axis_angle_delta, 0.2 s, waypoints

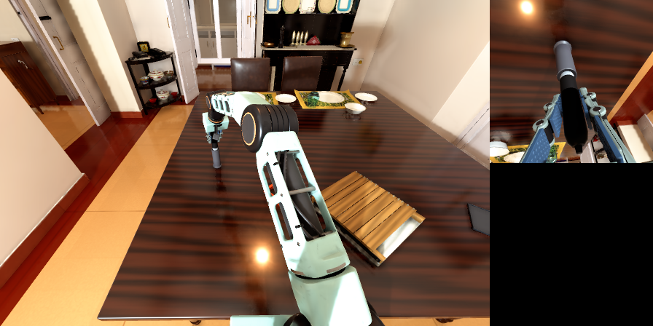R 779 278 173, 46 19 -87, -37 93 0, 29. Base. Camera 4 134 688, 75 -1 -66, -1 -100 0

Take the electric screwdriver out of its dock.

position: 0.0 0.0 1.2; gripper: 0.0
base: 0.0 0.0 0.0
